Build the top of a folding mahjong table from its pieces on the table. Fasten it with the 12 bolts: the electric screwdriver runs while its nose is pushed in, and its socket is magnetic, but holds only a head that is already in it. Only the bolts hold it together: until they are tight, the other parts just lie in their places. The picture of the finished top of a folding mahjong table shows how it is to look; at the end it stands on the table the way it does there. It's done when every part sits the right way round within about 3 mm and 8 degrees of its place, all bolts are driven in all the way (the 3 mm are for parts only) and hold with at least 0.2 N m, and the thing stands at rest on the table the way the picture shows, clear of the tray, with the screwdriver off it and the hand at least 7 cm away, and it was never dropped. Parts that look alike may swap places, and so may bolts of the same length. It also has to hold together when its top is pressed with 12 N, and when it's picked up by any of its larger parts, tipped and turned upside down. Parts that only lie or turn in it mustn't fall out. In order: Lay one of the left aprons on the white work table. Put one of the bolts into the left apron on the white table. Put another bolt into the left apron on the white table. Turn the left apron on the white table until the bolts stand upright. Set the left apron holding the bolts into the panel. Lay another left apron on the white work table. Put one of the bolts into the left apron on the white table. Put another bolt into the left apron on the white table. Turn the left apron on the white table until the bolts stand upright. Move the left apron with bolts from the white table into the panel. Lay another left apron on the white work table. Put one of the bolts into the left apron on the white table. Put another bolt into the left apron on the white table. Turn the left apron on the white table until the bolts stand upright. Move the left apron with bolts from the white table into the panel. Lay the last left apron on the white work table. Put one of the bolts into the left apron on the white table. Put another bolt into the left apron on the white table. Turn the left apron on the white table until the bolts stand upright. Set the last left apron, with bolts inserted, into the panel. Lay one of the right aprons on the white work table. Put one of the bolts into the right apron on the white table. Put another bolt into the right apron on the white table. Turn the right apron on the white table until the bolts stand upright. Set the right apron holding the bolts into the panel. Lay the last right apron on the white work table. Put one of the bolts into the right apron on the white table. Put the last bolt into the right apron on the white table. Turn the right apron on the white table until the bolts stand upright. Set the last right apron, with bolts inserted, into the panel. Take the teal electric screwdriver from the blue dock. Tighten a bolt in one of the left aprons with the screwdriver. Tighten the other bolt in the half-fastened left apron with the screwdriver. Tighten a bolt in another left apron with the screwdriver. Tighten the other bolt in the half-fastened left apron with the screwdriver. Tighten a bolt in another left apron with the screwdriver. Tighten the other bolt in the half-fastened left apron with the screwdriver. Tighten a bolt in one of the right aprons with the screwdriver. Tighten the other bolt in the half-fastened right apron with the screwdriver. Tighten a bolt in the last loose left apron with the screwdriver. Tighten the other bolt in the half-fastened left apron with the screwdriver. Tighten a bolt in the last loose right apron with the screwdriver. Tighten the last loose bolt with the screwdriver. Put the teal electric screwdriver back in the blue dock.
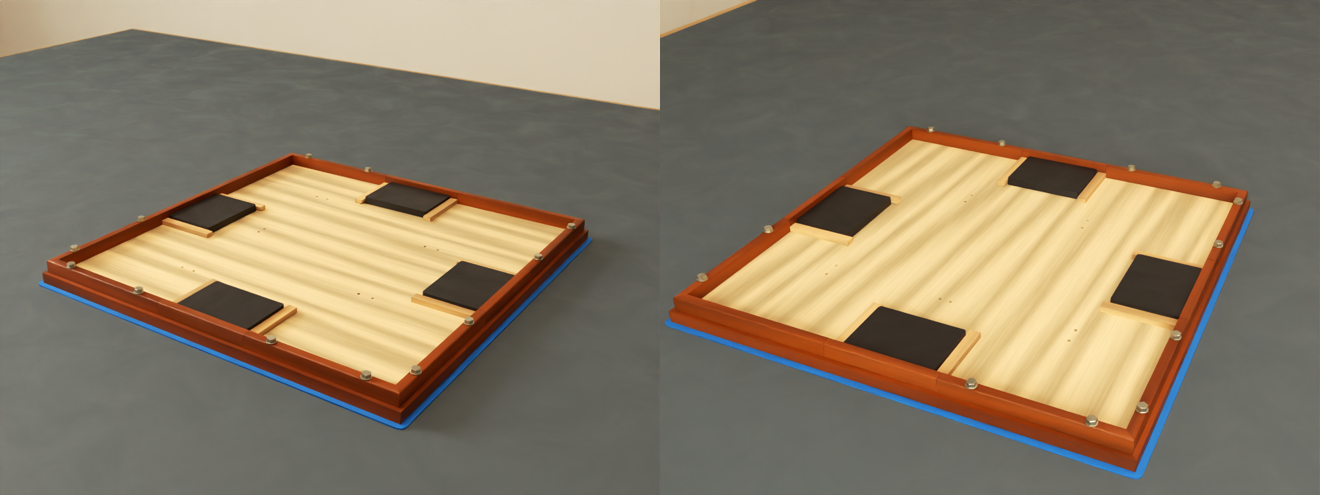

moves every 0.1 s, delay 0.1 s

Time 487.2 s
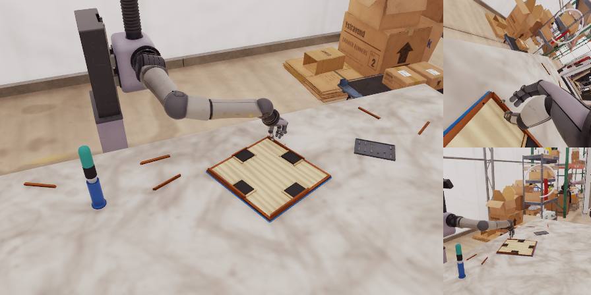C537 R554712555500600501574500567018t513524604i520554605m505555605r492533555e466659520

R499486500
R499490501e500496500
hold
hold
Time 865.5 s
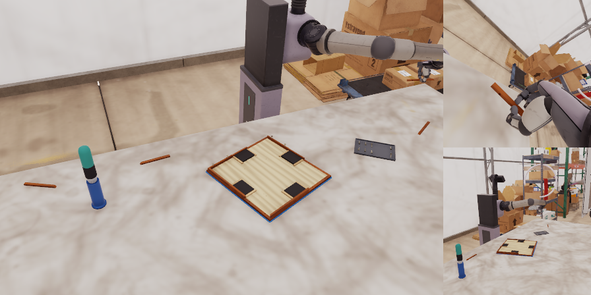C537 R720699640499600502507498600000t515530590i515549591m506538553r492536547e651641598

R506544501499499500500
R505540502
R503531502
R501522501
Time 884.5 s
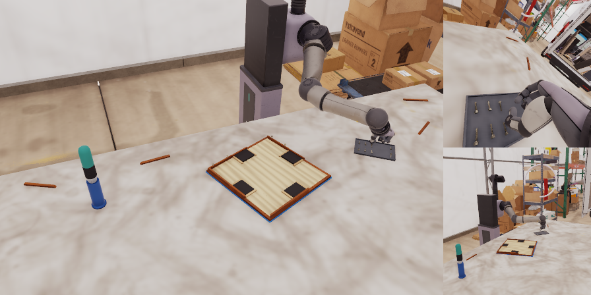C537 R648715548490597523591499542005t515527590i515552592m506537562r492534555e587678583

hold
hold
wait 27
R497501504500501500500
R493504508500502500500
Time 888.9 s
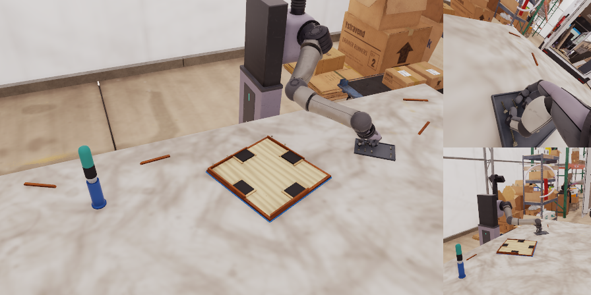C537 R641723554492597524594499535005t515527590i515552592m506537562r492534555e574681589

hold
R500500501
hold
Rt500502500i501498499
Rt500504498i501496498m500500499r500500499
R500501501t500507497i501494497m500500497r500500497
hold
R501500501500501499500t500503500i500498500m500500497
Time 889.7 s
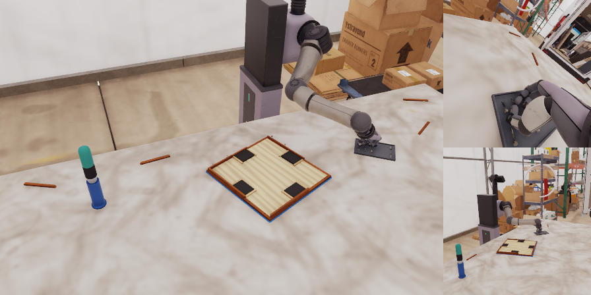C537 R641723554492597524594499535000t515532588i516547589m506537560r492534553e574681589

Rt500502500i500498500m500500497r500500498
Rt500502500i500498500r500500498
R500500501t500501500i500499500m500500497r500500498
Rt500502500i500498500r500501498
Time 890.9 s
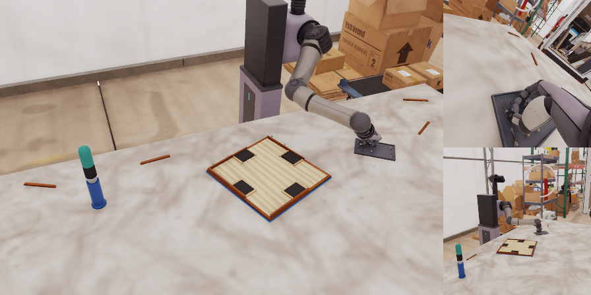C537 R641723554493597524594498534000t515534589i516545591m506537556r492535550e574681589

hold
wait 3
R500499501
R500497501
R500495501i500497499
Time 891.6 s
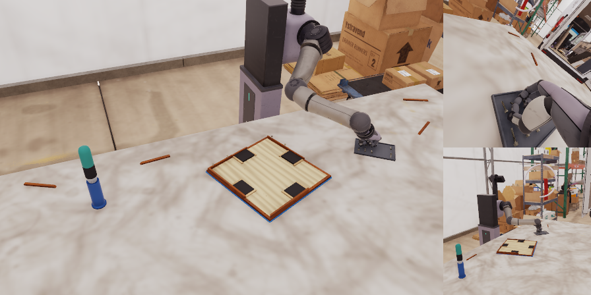C537 R641723554493597524594498534000t515534589i516545591m506537556r492535550e574681589

R501492501t501503499
R501492502t501504498i501496498r500500499
R501494501t501505498i501495498m500500499r500501499
R500496501i501495497r500501498
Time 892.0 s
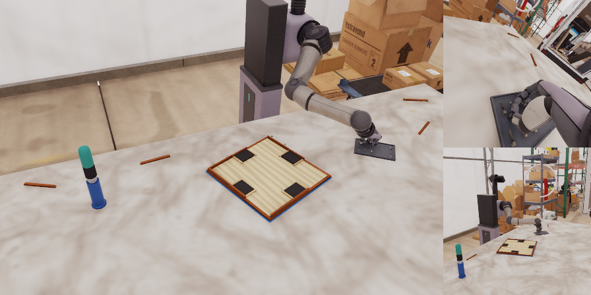C537 R641721554493597524594499534000t515534590i516545591m506537556r492535550e574680589

R500498501t501506497i501494497m500501498
hold
Rm500501498r500500499
hold
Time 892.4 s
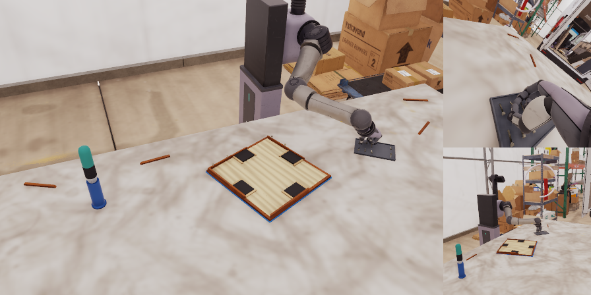C537 R641720554493597524594499534000t515534590i516545591m506538554r492536548e573680589

hold
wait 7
Ri501494496
hold
hold
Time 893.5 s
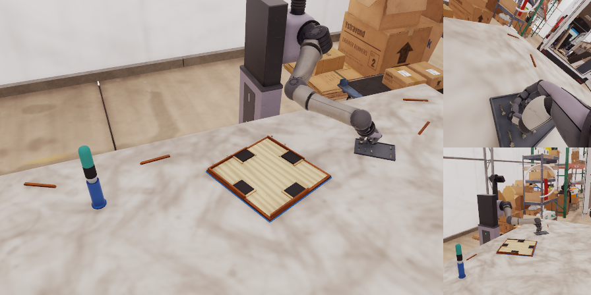C537 R641720554493597524594499534000t515534590i516545591m506538553r492536547e573680589

R501498501t500505497i501495497
R502493503t500504498i501496497
R507489507t500503498i501496498e497491498
R517489519499502500500i500497498m500499501e491477496
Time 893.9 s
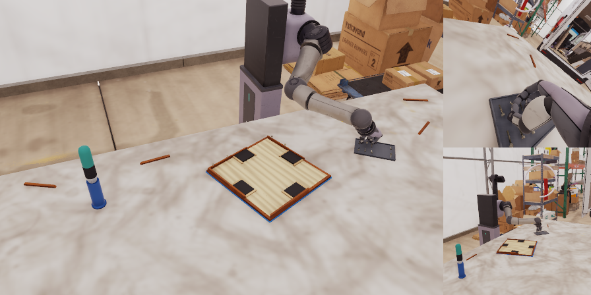C537 R642719555493597524594499534000t515534590i516545591m506538553r492536547e573679589

R528493531498504500500t500503499r500500501e489471496
R537497541498506500500m500499502
R541499545498507500500t500502499r500500502
R543499547499507499500m500500502
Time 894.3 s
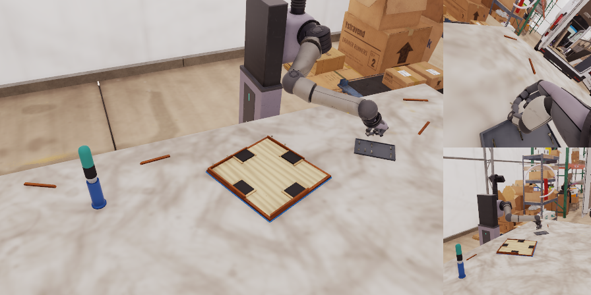C537 R652717567493597522596500528000t515534590i516545591m506537554r492536548e570671587

R544499547498507499500r500499501
R544499547498507499500i500498499r500499501e513496492
R544499547498507499500m499500501
R544499546498507499500
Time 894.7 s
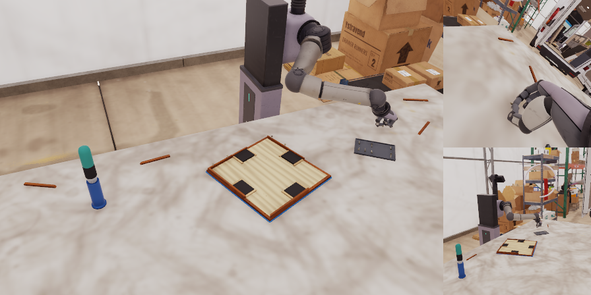C537 R665717581495598521598500521000t515534590i516545591m506537556r492535550e573669586

R543499546498507499500
R543499547498507499500m500500501e534492487
R543500547498507499500
R543499547498507499500
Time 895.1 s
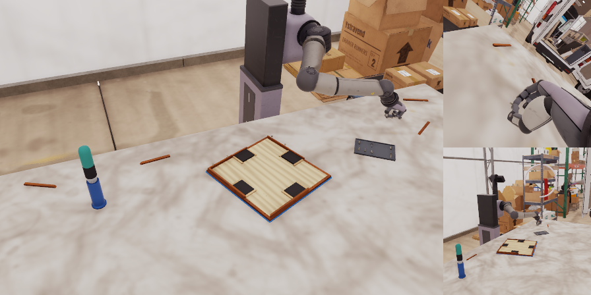C537 R680717597497598519599501513000t515534590i516545591m505537557r492535550e582666581

R543499547498507499500r500500501
R543499547498507500500
R544498547498507500500
R544499546498508500500
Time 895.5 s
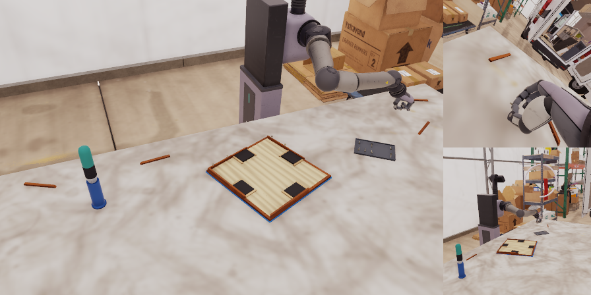C537 R694717613498599516600501505000t515534590i516545591m505537557r492535551e599664578

R543499545498508499500
R539502542499507499500
R532504537499505499500
R520508526
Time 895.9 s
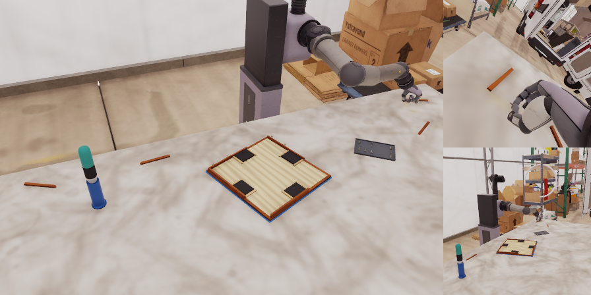C537 R709718628499599514600501496000t515534590i516545591m505537557r492535551e621660580

R509510515
R502508506500501500500
R500505502
R500502501
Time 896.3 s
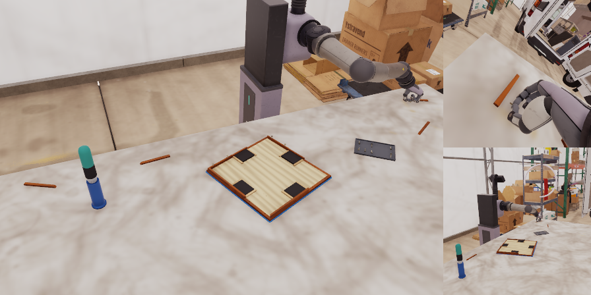C537 R712721633500599514600501494000t515534590i516545591m505537557r492535551e631657584

hold
hold
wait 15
R500500502
R501501503
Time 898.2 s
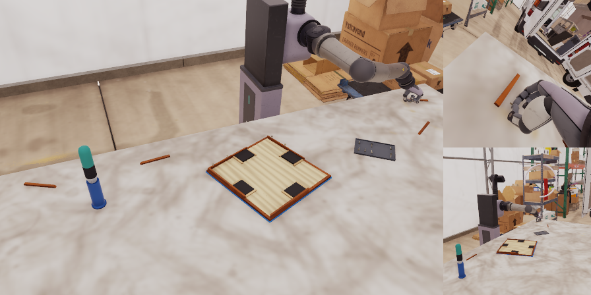C537 R712722633500599514600501494000t515534590i516545591m505537557r492535551e631657584

R501502505499499500500
R502503506t501502499
R502503507500498499500
R501502506
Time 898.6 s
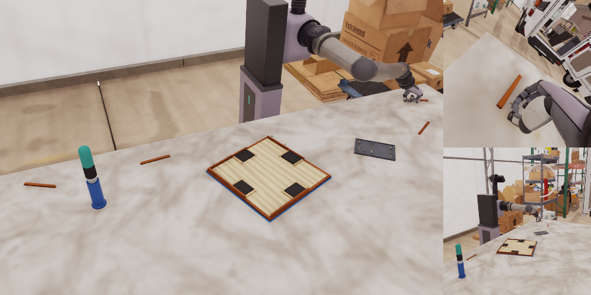C537 R713723635499599513600501494000t515534590i516545591m505537557r492535551e633657584

R500501505
R500499504
R499499504
R499498503
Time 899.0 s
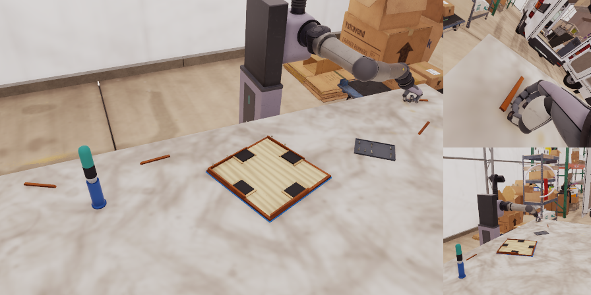C537 R713723636500599514600501495000t515534590i516545591m505537557r492535551e634656585

R498498503
R499498503
R500499503
R501500503
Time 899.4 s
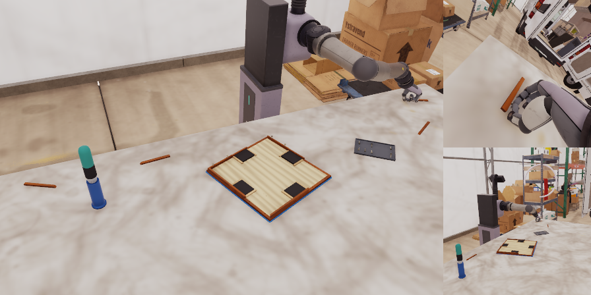C537 R713723637500599514600500496000t515534590i516545591m505537557r492535551e634656585

R501501503
hold
R500500503
hold
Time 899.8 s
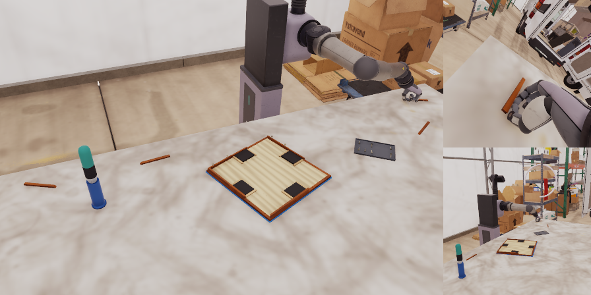C537 R713723638500599514600501495000t515534590i516545591m505537557r492535551e635656585

hold
R500499502
hold
hold
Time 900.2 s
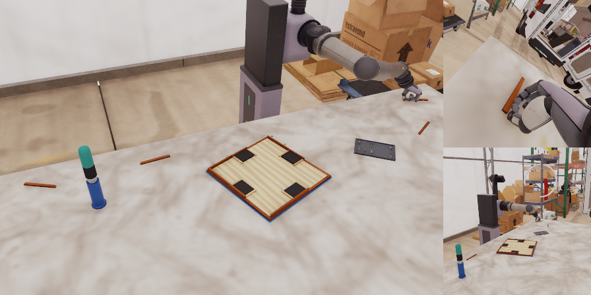C537 R713723638500599514600501495000t515534590i516545591m505537557r492535551e635656586

hold
hold
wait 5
Rt500501500
Ri500499500
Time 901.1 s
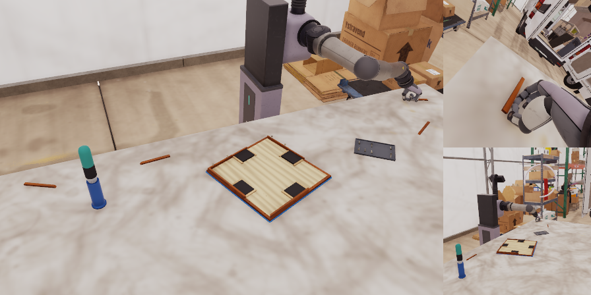C537 R713723638500599514600501495000t515534590i516545591m505537557r492535551e635656586

Rt500499500i500501500
Rt500498500i500502500
Rt500496500i500504500
Rt500495500i499505500m500500502r500499502
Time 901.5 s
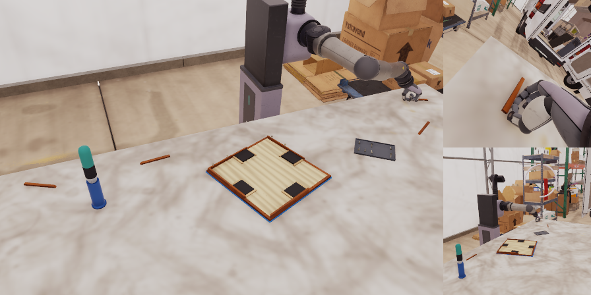C537 R713723638500599514600501495000t515533590i516546591m505537557r492535551e635656586

Rt500496500m500499503r500499503
Rt500497500m500499503r500499503
Ri500501500m500499503r500500502
R499500499m500500502r500500502
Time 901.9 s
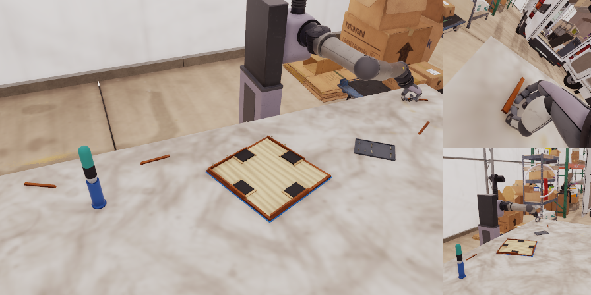C537 R713723638500599514600501495003t515528590i515551592m505536560r492534554e635656586

R499500497
R499500494m500501501
R499499491
R499499490
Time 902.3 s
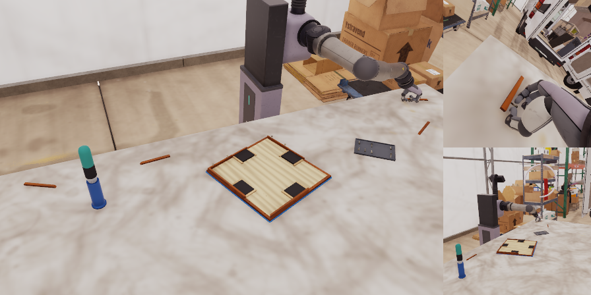C537 R713723637500599514600501495003t515528590i515551592m505536562r492534555e635656585

R499499491
R499500494
R500500496
hold
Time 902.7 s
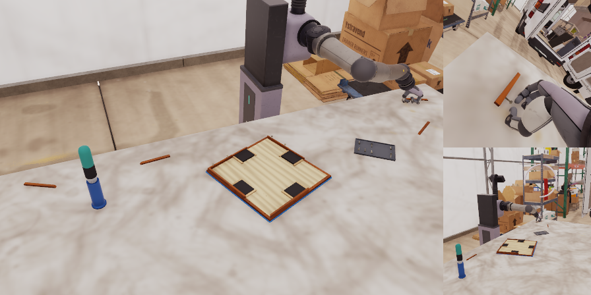C537 R713723633500599514600500496004t515528590i515551592m505537562r492534556e632657584

hold
hold
Rt500505500i501495500
hold
Ri500495500
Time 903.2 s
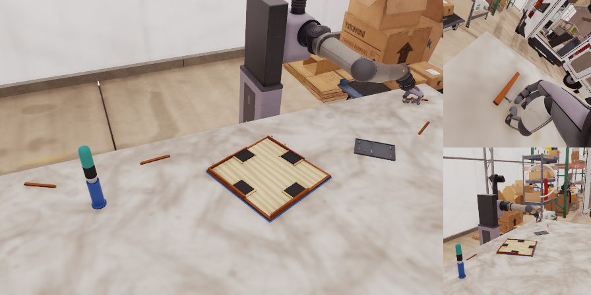C537 R713723633500599514600500495000t515530590i516549592m505537562r492534556e632657584

Rt500503500i500495500
Rt499503500i500496500
Rt500503500
Rt500502500i500499500
Rt501502499i501496498m500500499r500500499
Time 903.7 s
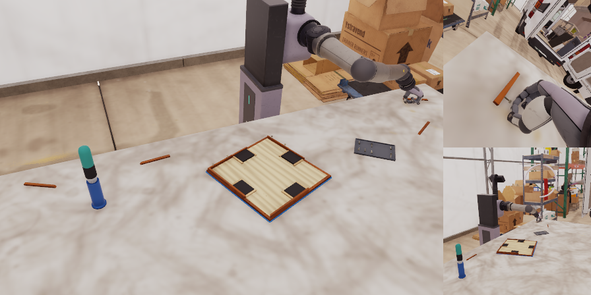C537 R713723633500599514600500495000t515534591i516544592m505537562r492534555e632657584

R500499503t501503498m500500497r500500497
R500499505i501495497
R500499506t500503498m500500497r500500497
R500500507m500500497r500500498
R500500507r500500498
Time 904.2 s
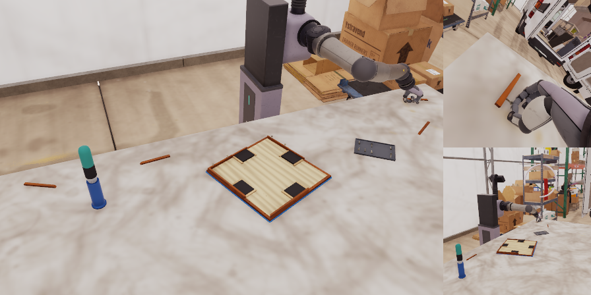C537 R713723635500599514600500495000t515534590i516543592m505537559r492534552e633657584

R500500507m500500498r500501498
R500499506
R500499506
hold
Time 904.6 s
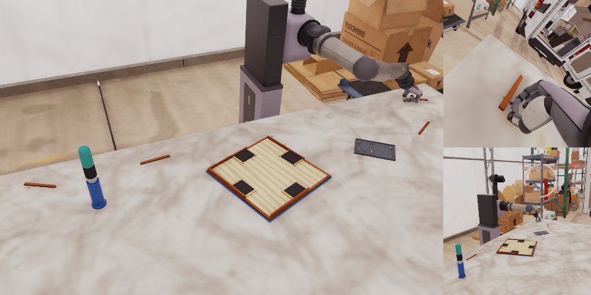C537 R713723636500599514600501495000t515534590i516543592m505537556r492535550e634656585

R499499503
hold
R499499500
R500499499
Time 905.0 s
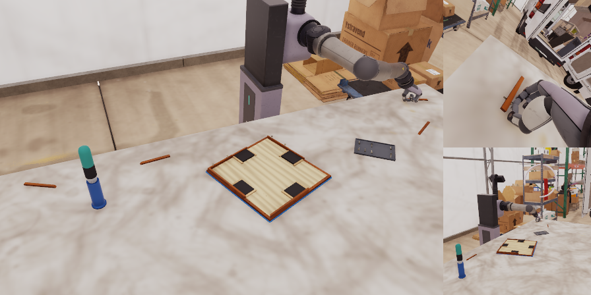C537 R713723637500599514600501495000t515534590i516543592m505537556r492535550e635656585

R500499499
hold
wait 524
R500498500
R500493499
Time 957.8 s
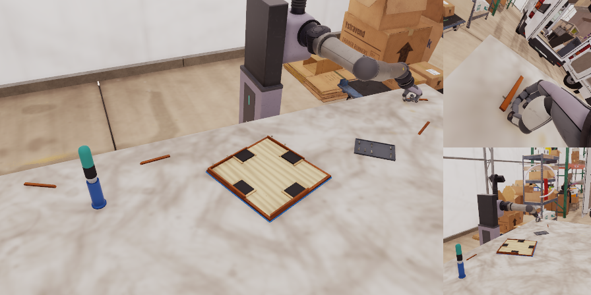C537 R713723637500599514600501495000t515534590i516543592m505537556r492535550e635656585

R499488496
R498484486500502501500t500500499i500500499m500500501r500500501
R498484473501505501500t500496500i499505500m500501503r500499504
R498488459502508501500t500493500i499509500m500500504r500499505
